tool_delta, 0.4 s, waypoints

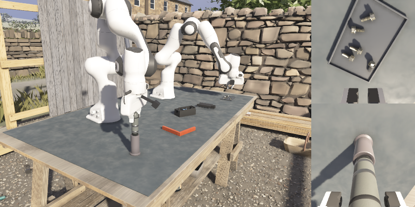R -83 321 943, 0 100 0, -30 0 -95, 46. L 630 384 1940, 1 98 21, 100 1 -6, 10. Camera 490, 0 27 96, 100 -2 0

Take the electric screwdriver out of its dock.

R500500500500500500460 L500500500500500501500
